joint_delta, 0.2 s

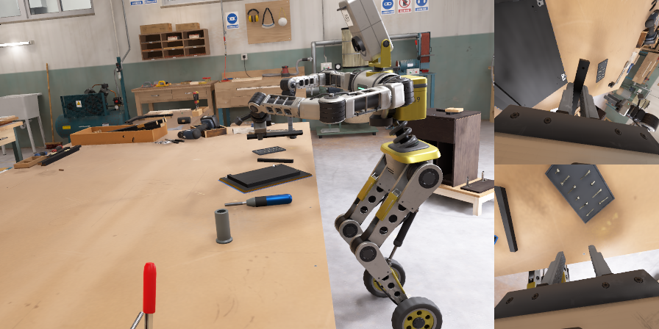R joints 101 81 -100 119 -88 90 47, 353 -354 124, 0 0 -100, -16 -99 0, 45. L joints 85 25 -81 70 -61 67 35, 539 5 172, -5 -69 -72, -4 -72 69, 14. Torso joints 328. Base. Camera 696 1739 521, -5 -96 -26, -99 8 -8

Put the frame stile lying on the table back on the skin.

R500500500500500500499500 L506441498411511597382486 B500500500
